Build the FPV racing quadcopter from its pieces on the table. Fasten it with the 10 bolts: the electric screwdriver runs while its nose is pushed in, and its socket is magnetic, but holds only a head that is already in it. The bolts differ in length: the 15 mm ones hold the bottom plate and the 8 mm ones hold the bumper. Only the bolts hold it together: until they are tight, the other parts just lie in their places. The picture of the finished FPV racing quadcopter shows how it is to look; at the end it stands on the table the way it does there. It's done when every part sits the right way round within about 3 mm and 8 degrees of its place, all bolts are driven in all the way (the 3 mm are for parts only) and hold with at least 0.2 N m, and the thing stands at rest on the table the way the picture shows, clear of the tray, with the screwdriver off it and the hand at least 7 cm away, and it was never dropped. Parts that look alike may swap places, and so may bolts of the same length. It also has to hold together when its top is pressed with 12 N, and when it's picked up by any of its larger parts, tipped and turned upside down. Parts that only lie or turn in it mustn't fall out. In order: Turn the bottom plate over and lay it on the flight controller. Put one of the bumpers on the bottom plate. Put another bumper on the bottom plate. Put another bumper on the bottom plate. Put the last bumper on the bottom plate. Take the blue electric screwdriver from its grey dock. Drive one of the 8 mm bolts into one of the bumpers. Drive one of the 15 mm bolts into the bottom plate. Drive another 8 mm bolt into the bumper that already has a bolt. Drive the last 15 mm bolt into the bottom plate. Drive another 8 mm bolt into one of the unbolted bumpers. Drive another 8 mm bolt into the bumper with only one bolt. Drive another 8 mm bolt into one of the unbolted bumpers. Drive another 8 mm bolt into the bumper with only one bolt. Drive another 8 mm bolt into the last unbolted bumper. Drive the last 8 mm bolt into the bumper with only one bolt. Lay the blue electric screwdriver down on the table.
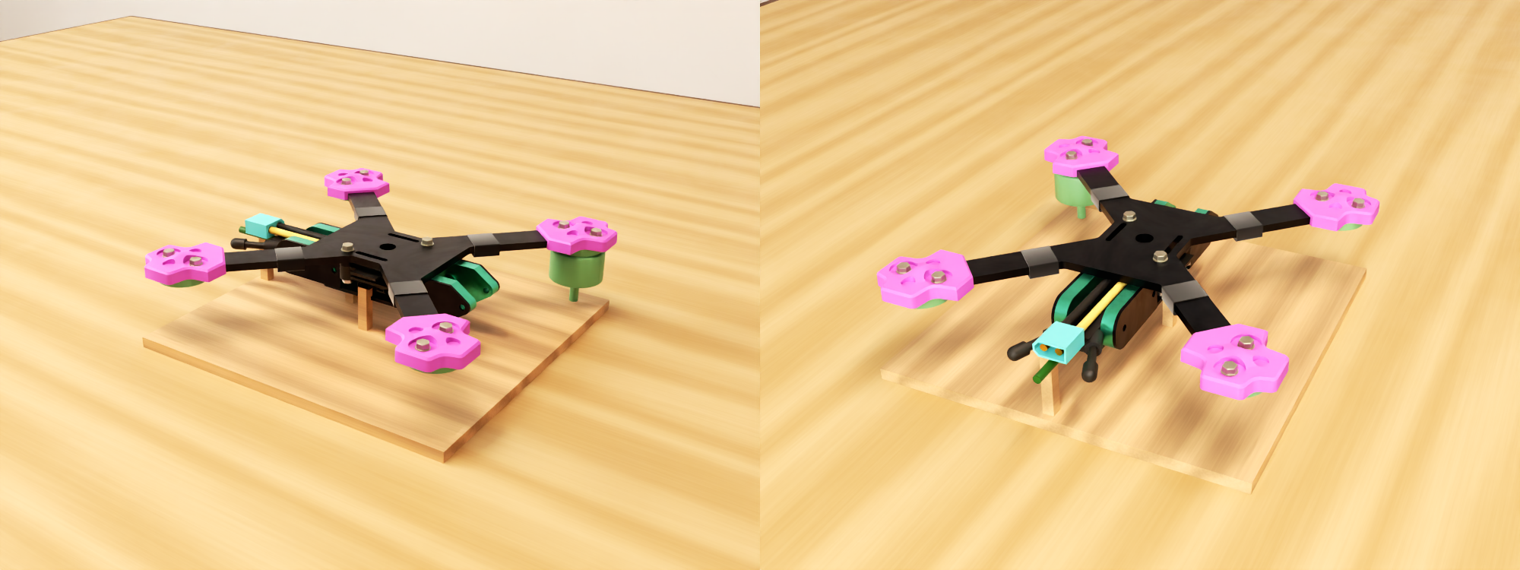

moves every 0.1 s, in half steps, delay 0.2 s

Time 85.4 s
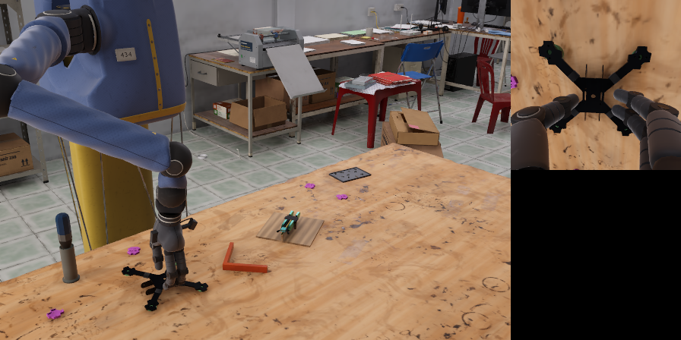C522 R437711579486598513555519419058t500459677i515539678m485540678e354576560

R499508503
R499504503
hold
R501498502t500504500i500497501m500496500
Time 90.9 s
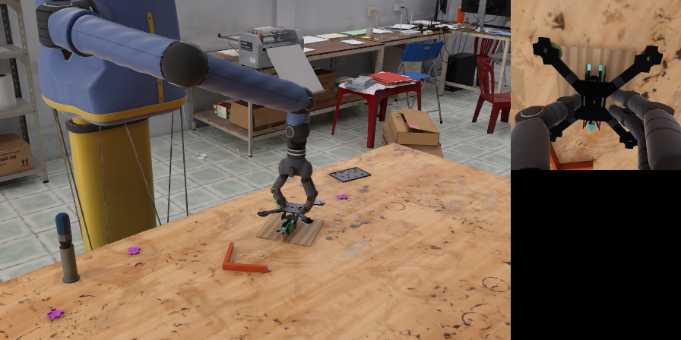C522 R531700663497600496593501464046t500466676i515534678m485534678e452570609

hold
hold
R499498503
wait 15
R499500503501500502500
R498506501504498505500
R498508501506496504500
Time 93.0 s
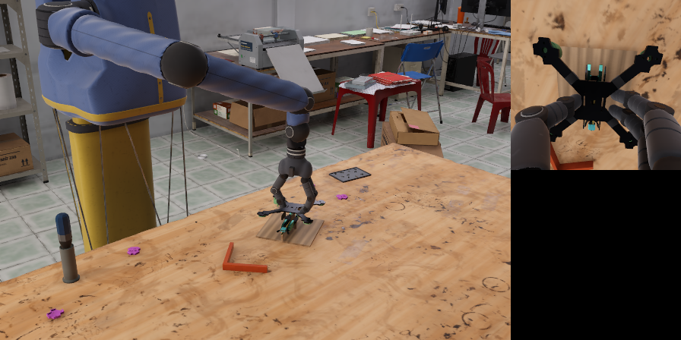C522 R531701663497600497593502464046t500466676i515534678m485534678e452571610

hold
hold
hold
hold
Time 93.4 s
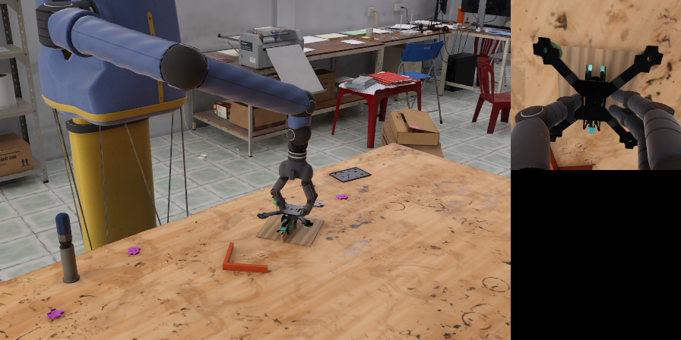C522 R531702663495600499594504466046t500466676i515534678m485534678e452572609

hold
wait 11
R503498501502500504500
R507500501504500513500
R510502502507500519500
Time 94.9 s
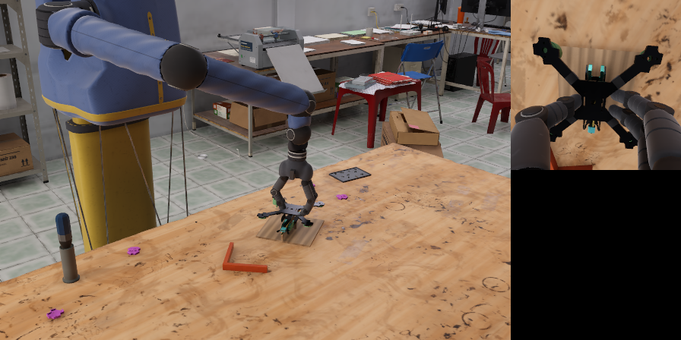C522 R531702663495600500594505466046t500466676i515534678m485534678e452572610

R508504503507500519500e536502547
R505504502505500515500e531492541
R504502503e523488529
R498504501
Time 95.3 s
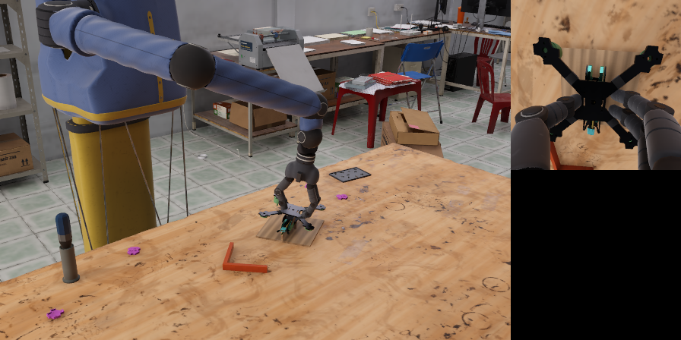C522 R533703663482598505592519466046t500466676i515534678m485534678e458572618

R498496501
R493500503
R493498503
R495498503499500498500
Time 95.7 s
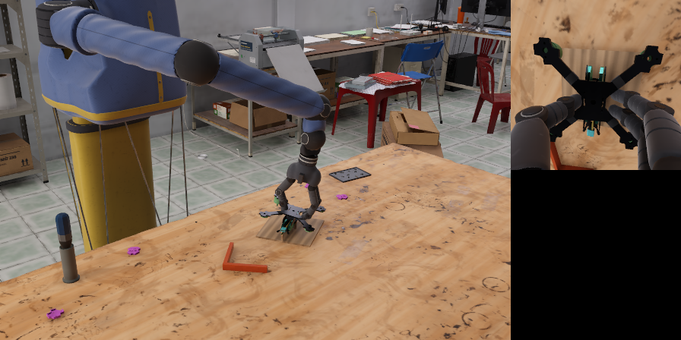C522 R532704663481598505592519466046t500466676i515534678m485534678e459571619

R495498503497500493500e491494486
R495498503494500487500t500507499i500494499m500493499
R492498502495500485500t500506499i500494499m500493499
R493498503496500487500m500492499
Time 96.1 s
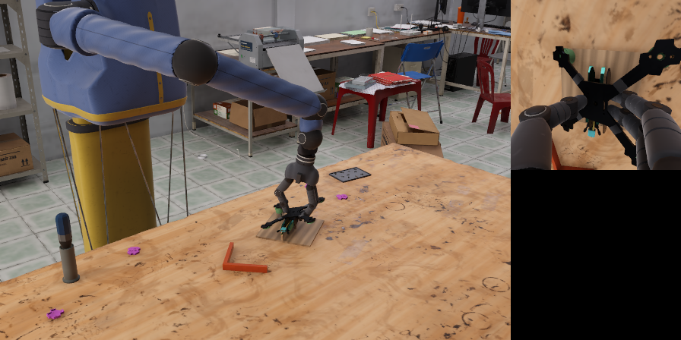C522 R532704663487599502593513466032t500475675i515528677m485529677e457570616

R493500503497500488500i500494499e482512480
R495502504497502490500t500505499m500491498
R497502504
hold
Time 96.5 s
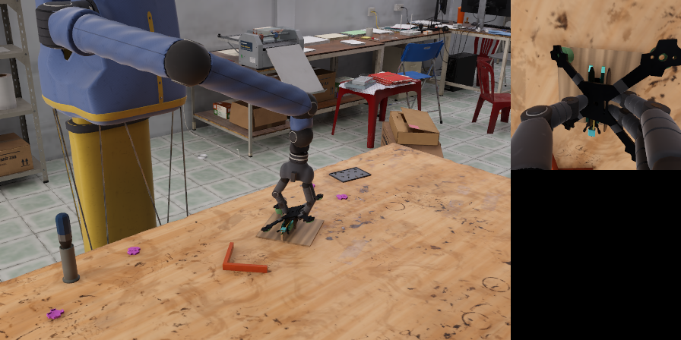C522 R531704663495600500594505465030t500475675i515527677m485529678e453570611

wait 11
Ri500495499
hold
hold
Rm500491497
hold
hold
hold
hold
hold
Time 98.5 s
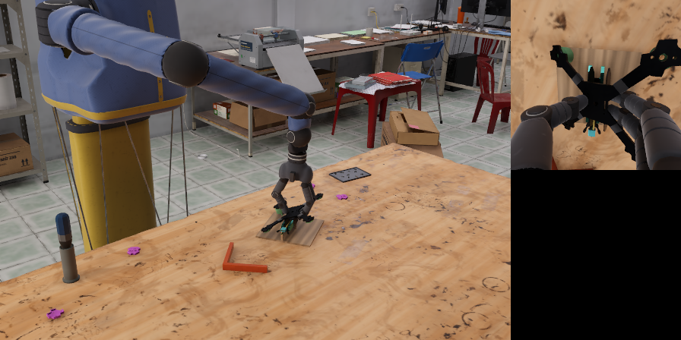C522 R531704663495600500594505465030t500475675i515527678m485529678e453570610

hold
hold
hold
hold
hold
hold
hold
hold
hold
hold
Rm500490497
hold
hold
hold
hold
hold
hold
hold
hold
hold
hold
hold
hold
hold
Ri500496500
Rt500504500
hold
Ri500495499
Rt500504499
hold
hold
hold
hold
hold
hold
hold
hold
hold
hold
hold
hold
hold
hold
hold
hold
hold
Ri500496499
hold
hold
hold
hold
hold
hold
hold
hold
hold
hold
hold
hold
hold
hold
hold
hold
hold
hold
hold
hold
hold
hold
hold
hold
hold
hold
hold
hold
hold
hold
hold
hold
hold
hold
hold
hold
hold
hold
hold
hold
hold
hold
Ri500496500
hold
hold
hold
Ri500496499
hold
hold
hold
hold
hold
hold
hold
hold
hold
hold
hold
hold
hold
hold
hold
hold
hold
hold
hold
hold
hold
hold
hold
hold
Rt500503499
Rt500503500
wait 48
Rt500502500i500498500m500495499
R495502504t500499500i500499500m500499500
R494502505497500499500t500498500i500501500m500501500
R491502504496500495500t500497500i500502500m500502500
R491504504495500489500t500496500i500503500m500503499
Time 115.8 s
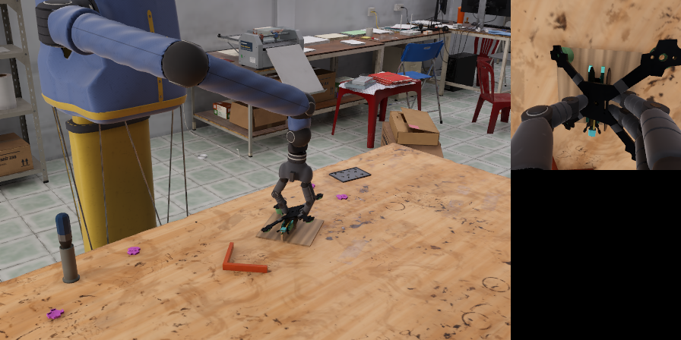C522 R531704664495600500594504465034t500474675i515529678m485531679e453570610

R493504503495500485500
R495504504494500483500
R495504504494500483500
R497502504495500485500i500500499
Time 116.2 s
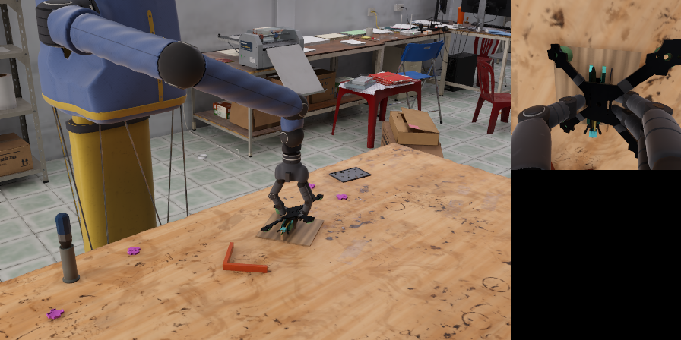C522 R530705664506600495593492465041t500470675i515533678m485535678e450571607

R497502504495500489500m500498500
R497500504497500493500i500499499
R500500504m500497500
hold
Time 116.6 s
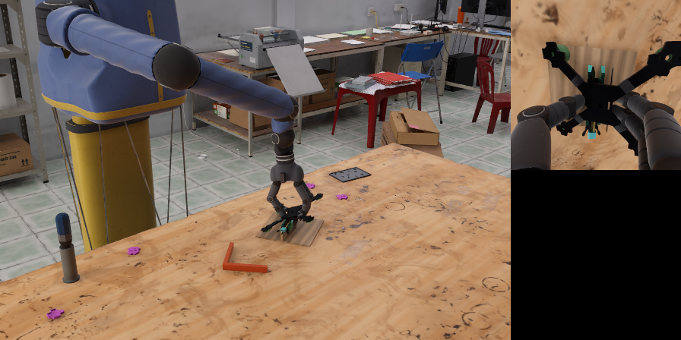C522 R529706664513599492593485466042t500470675i515533677m485535678e448571604

Ri500498500
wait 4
Rm500497499
hold
hold
Ri500498501
hold
hold
Rm500498500
hold
Ri500497499
hold
hold
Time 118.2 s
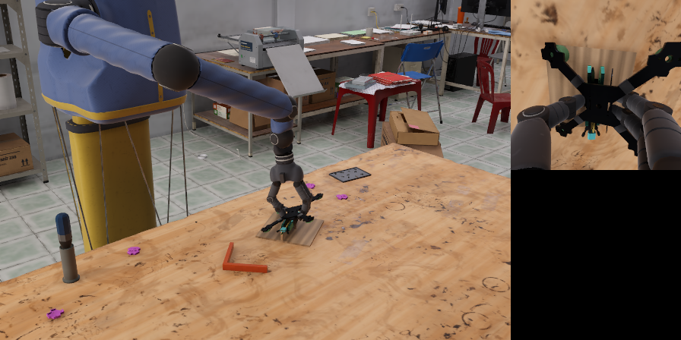C522 R530706664513599492593485466040t500470675i515532678m485533678e448571604

hold
hold
hold
Ri500498499
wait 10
Ri500497499
hold
hold
hold
Rm500499499
hold
hold
Rm500499500
hold
hold
hold
hold
Ri500498500
hold
Rm500499501
hold
hold
Rm500498500
hold
Ri500497499m500498499
hold
hold
hold
Ri500497500
hold
hold
hold
hold
hold
Rm500499499
Ri500498499
hold
Rm500499500
hold
hold
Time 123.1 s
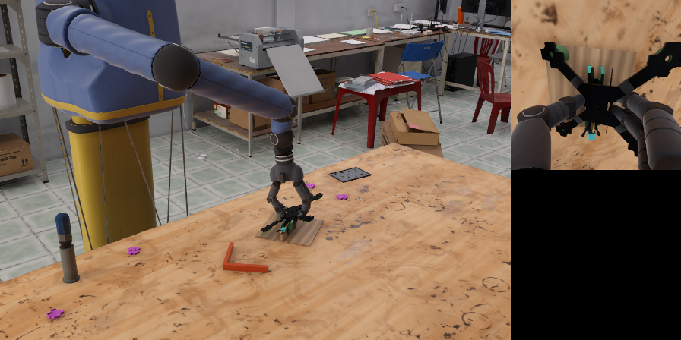C522 R530706664513599492593485466041t500470675i515532678m485534678e448571604

Rm500499500
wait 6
Ri500497500
Rm500499501
Rt500499501i500499500m500500501
Rt500500501m500498500
R501498502t500504500i500496500m500496499
Rt500506498i500495499m500494498
Ri500495499
Rt500503499
Rt500504500i500494499m500494499
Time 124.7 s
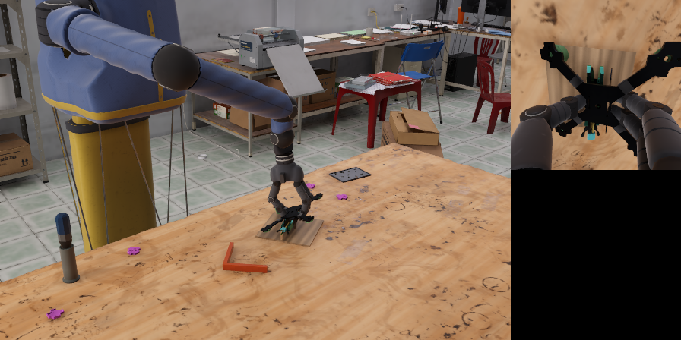C522 R530706664513599492593485466034t500474675i515530678m485531678e448571605

hold
Ri500494499m500494499
Rt500504499
hold
R499498503
R499496503
hold
R496494502
R496492502
R496490502
R495488503
R495486503
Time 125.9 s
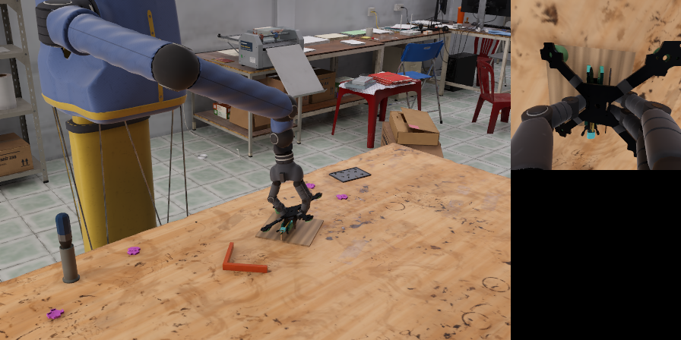C522 R529705664513599492593485466033t500474676i515529678m485531678e447571604

R495486504t500506498i500494499m500494499e499490498
R495486504
R497482504501500502500
R496478500501500506500
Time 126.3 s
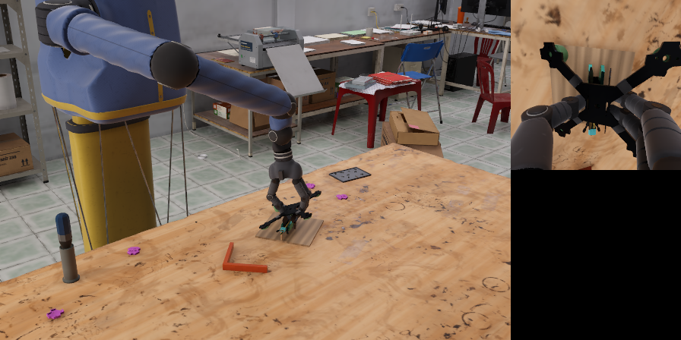C522 R529703664514599492593485466033t500474676i515529678m485530678e447568604

R489472496500500509500m500495499
R473474495502498513500
R451480490503498516500e489484487
R433488486502500519500
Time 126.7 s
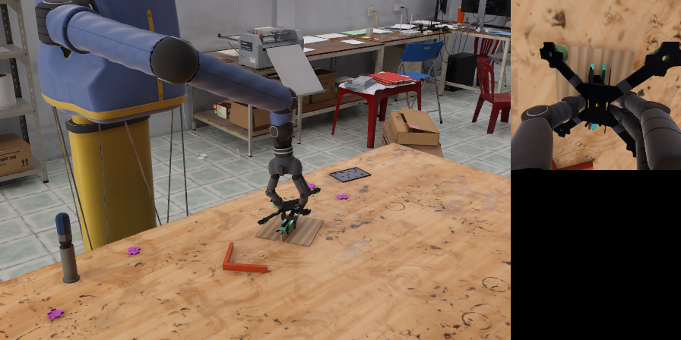C522 R525698663508599493594490466033t500474676i515529678m485530678e447565603

R423494484501500521500
R417498484503498525500e486496485
R418496482503498525500
R418492482503500525500e495466494
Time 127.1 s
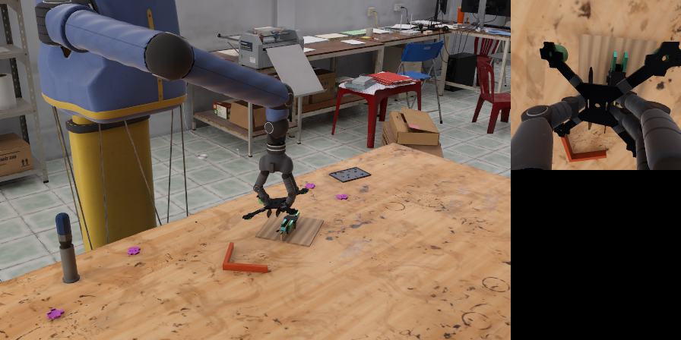C522 R512697660496600495594502466033t500474676i515529678m485530678e443563599

R416490483504500527500e499456498
R412494483504500527500
R407498483503500525500e485498487
R413494480502498523500e496472495
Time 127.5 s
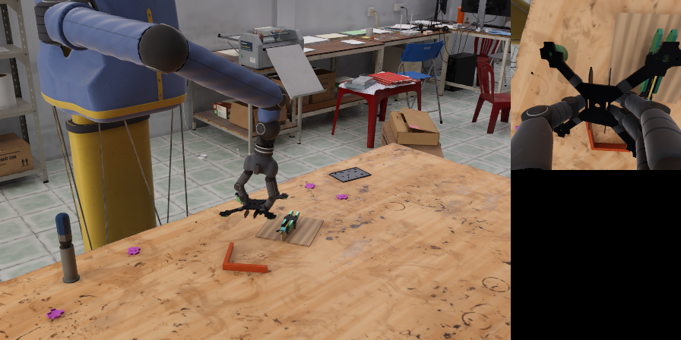C522 R494696656479598498592520467033t500474676i515529678m485530678e441557596

R421498483502498523500e504466503
R425504487502500517500
R420502485501500511500e466498472
R415494481
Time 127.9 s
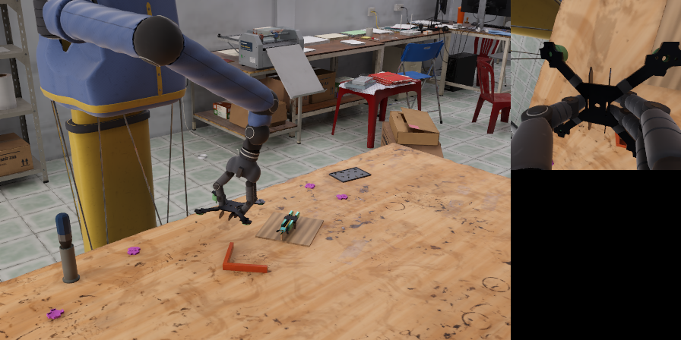C522 R476696652464593499589534469033t500474676i515529678m485529678e438553594

R413498480501500502500
R422508485e451506464
R436538491
R457556498e475562481
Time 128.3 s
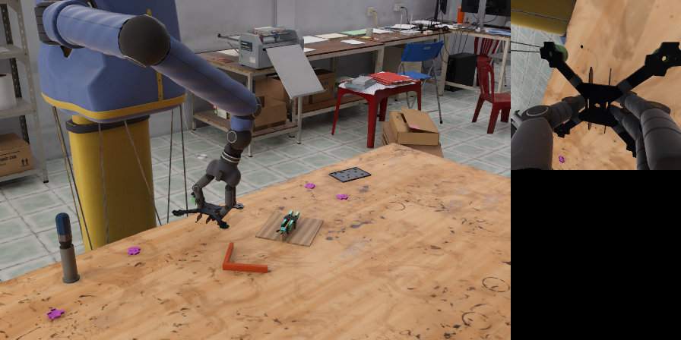C522 R458696648462592500588536469033t500474676i515529678m485529678e428552586

R480554501
R492548502
R499532503m500496500
R499522503
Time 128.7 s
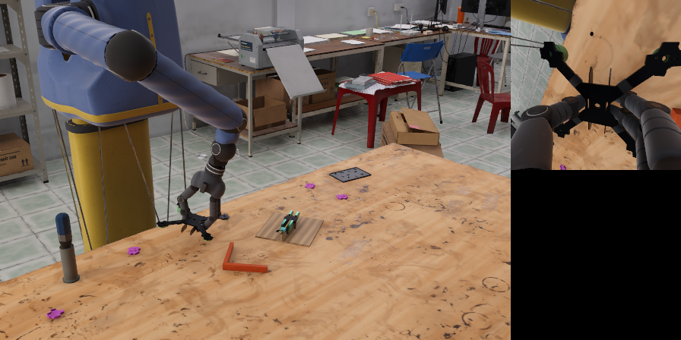C522 R450708647461592500587537469033t500474676i515529678m485529678e425563584

R501516502
R503510501m500495499
hold
hold
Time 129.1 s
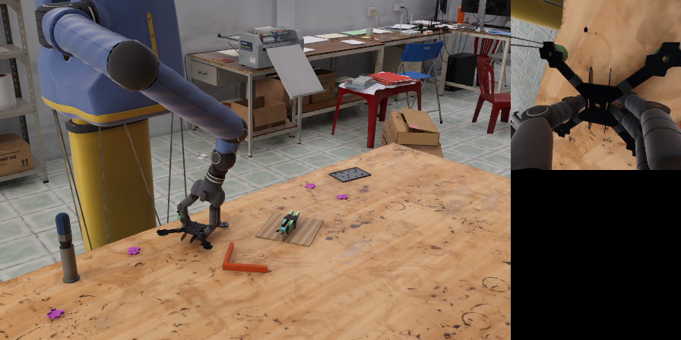C522 R450713647461592500587537469033t500474676i515529678m485530678e425567584

hold
R499498503t500507498
hold
R501500502
R501502502
R499504503
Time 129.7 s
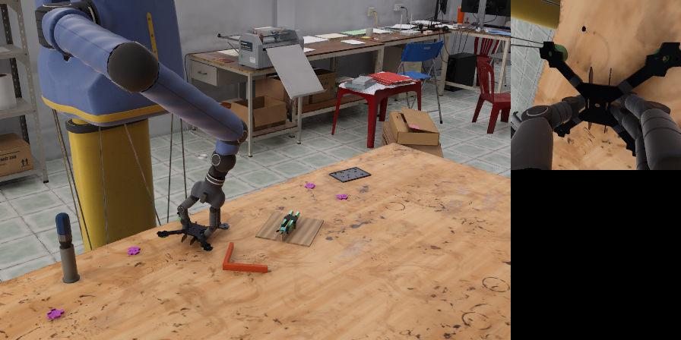C522 R450713647461592500588537469033t500474676i515529678m485530678e425567584

R499504503
R501504502
R499496503
Ri500496500
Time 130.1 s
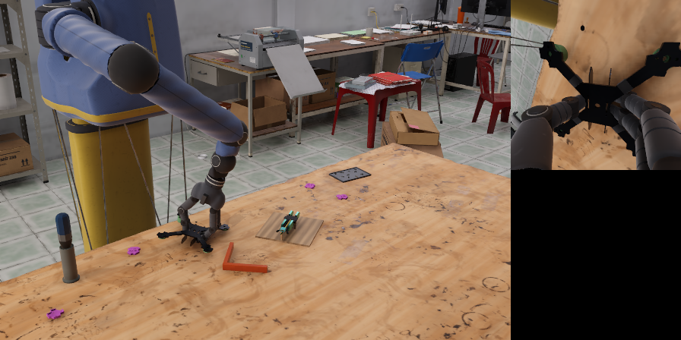C522 R450714647461592500588537469032t500474676i515528678m485530678e425568584

hold
hold
hold
hold
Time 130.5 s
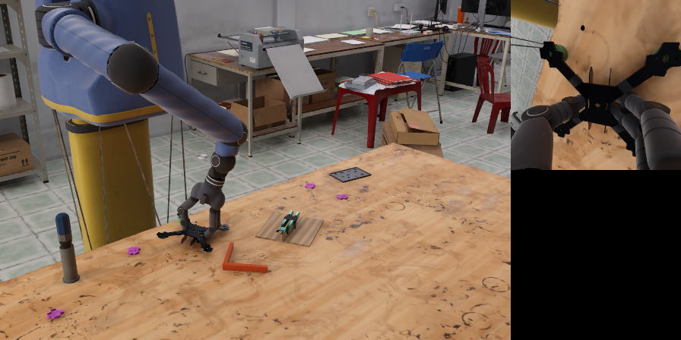C522 R450714647461592500588537469033t500474676i515529678m485530678e425568584

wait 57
Rt500504499i500497499m500497499
R501500502499500498500t500501500i500499500m500499500
R499500503497500495500t500499500i500501500m500501500
R497498504497500493500t500498500i500503500m500503500
R499498503497500490500t500500499i500502500m500501500
R501498502497500490500t500499500i500503501m500501500
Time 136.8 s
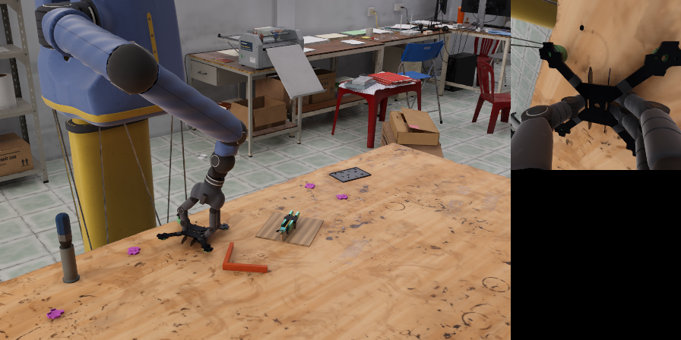C522 R450714647464593499588534468035t500472676i515529678m485531678e424567583

R501496502497500488500t500492500i500508501m500506500
R501496502497500488500t500481500i500519500m500516499
R501496502495500489500t500493500i500511500m500508499
R502496504496500491500t500491500i500517499m500510499
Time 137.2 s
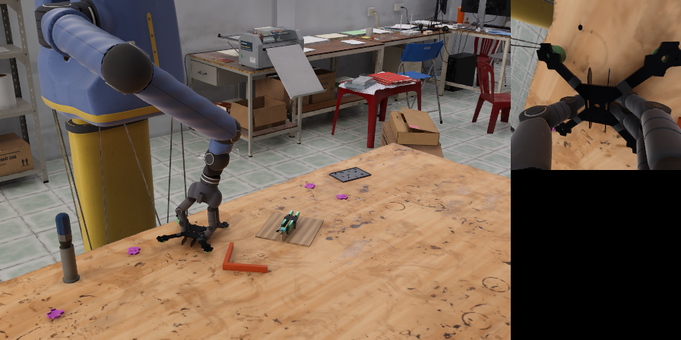C522 R450714647472596497591526468051t500463676i515535678m485539678e421567581

R502494504497500495500t500495500i500514499m500504500
R501486502t500489500i500518499m500508500
R500480500501500497500i500508500
R502476499504500498500i500499501m500503500
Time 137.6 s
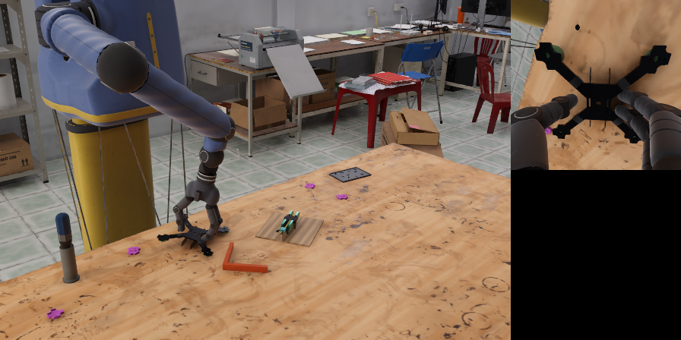C522 R450713647476597495592521468072t500455676i515551677m485547678e420566580

R504474498505498497500i500494501
R508470498507498497500e478474486
R513468498507498497500i500497500
R516470497505498497500
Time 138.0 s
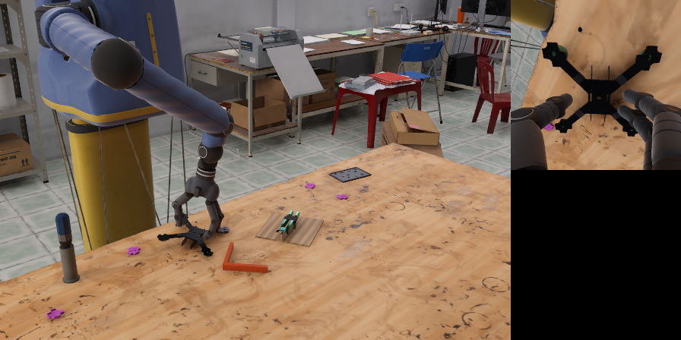C522 R451708646478598498593520469081t500448676i515552678m485551678e416561578

R514480498504498498500
hold
hold
R499498503
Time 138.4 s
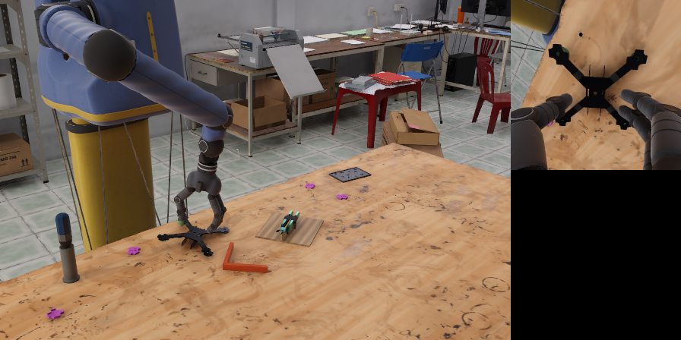C522 R454704645480598501594519471081t500448676i515551678m485551678e413558577

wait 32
Rt500503500i500497500m500497500
R499512503501500497500t500511500i500489500m500489500e479530488
R495528503501502493500t500503500i500498500m500498500e459562480
R492538502501502493500t500506500i500496500m500496500
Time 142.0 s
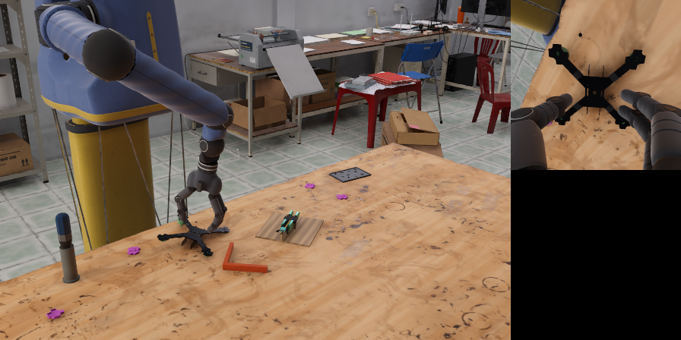C522 R454704645480598501594519471077t500450676i515549678m485549678e412560576

R497530499499500494500t500508499i500493499m500493499
R499530503t500509499
R499518503t500507499i500493499m500493499
R497512504t500498501i500500501m500500501
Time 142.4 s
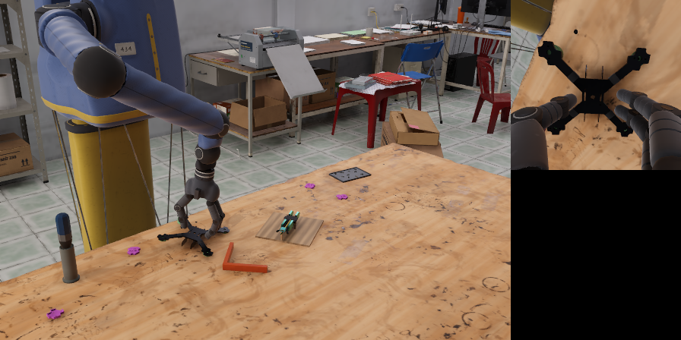C522 R453711645484599502594516471059t500460676i515541677m485541677e408569574

R497508504t500496501i500501501
R499504503t500496501
Rt500498500
Rt500500501
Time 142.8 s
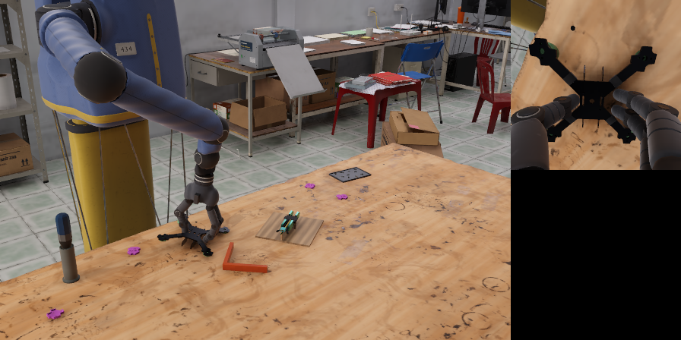C522 R452714645484599502594515471058t500459676i515539678m485540678e408571574

Rt500501500
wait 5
Rt500504500i500496500m500496500
Rt500512500i500488500m500488500
R498496501t500512500i500488500m500488500
Rt500501500i500501500m500501500
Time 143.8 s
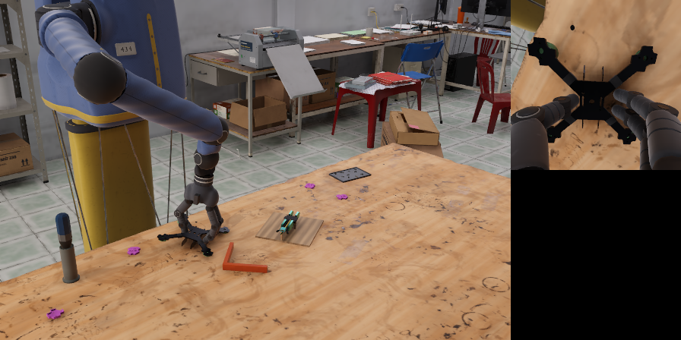C522 R452714645485599502594515471054t500461677i515537678m485538678e408571574

Rt500503498i500500499m500499499
Rt500507497i500496498m500496498
Rt500509497i500493498m500493498
hold
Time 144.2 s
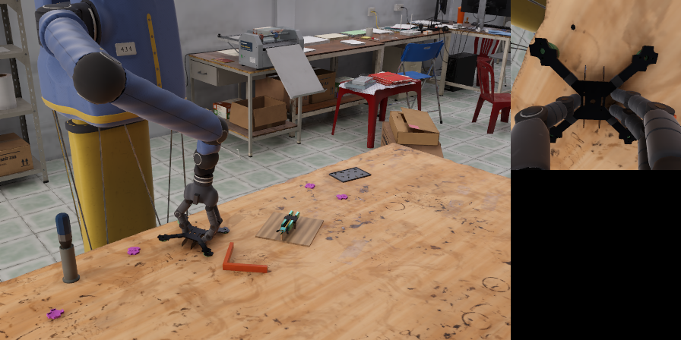C522 R452714645485599502594515471047t500465676i515535678m485535678e407571574

Rt500509498i500492498m500492498
hold
Ri500492499
hold
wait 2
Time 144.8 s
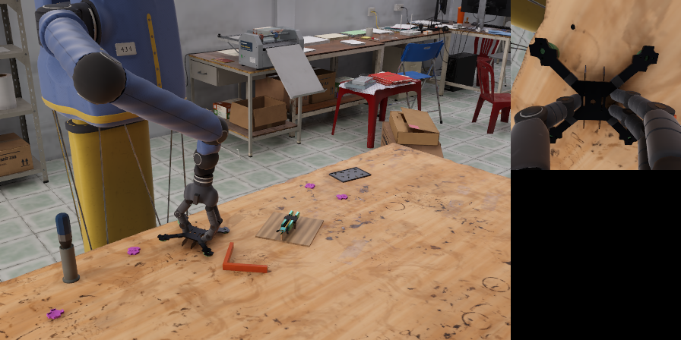C522 R452714645485599501594515471046t500465676i515534678m485534678e407571574

hold
hold
hold
hold
hold
hold
hold
hold
Ri500492498
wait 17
R502490504
R504480505
R509472505m500493499
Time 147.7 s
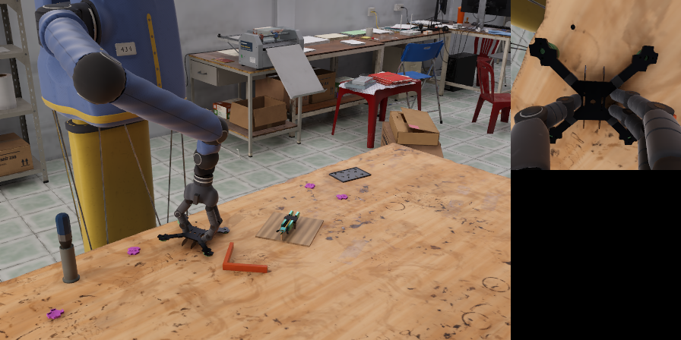C522 R452714645484599502594515470046t500465676i515534678m485534678e407571574

R513464505
R521450507498502501500
R534436510497502499500
R552428515498502496500
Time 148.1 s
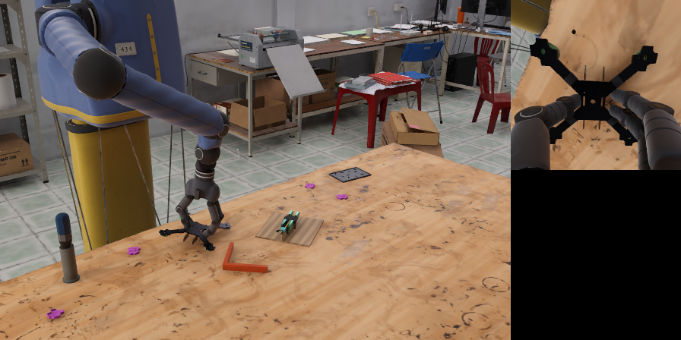C522 R454708645485599501594515470046t500465676i515534678m485534678e409566574

R565430520499502494500e529454515
R580446524
R593464526497502495500
R599488530497502495500e561500539
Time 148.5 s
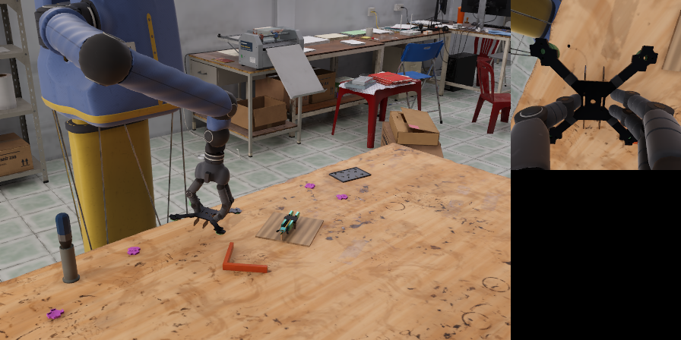C522 R466694648488599500594511469046t500465676i515534678m485534678e415556578

R602494528497502495500
R600494527499502494500
R600488523498502492500e553498541
R596494525498502492500
